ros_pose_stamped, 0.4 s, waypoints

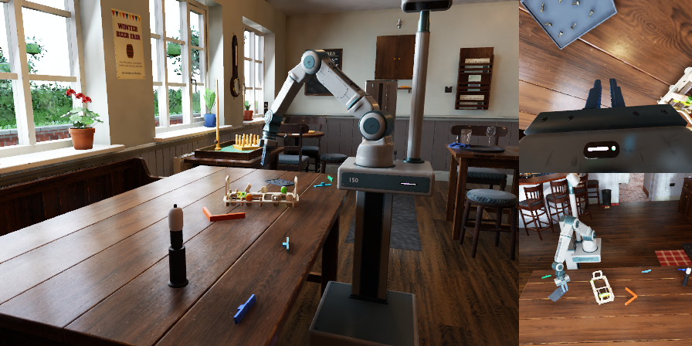R -109 -531 118, 12 -17 -98, 83 55 0, 14. Base. Camera 1695 92 444, -92 -33 -19, -34 94 0
pose: {position: {x: -0.1087, y: -0.5314, z: 0.1181}, orientation: {x: 0.472, y: 0.876, z: -0.048, w: 0.092}}
gripper: {position: 0.0143}
base: {forward: 0.0000, left: 0.0000, turn_left: 0.000}

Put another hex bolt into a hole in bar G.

pose: {position: {x: -0.1731, y: -0.5338, z: 0.1043}, orientation: {x: 0.671, y: 0.726, z: -0.102, w: 0.112}}
base: {forward: -0.0001, left: 0.0000, turn_left: 0.000}
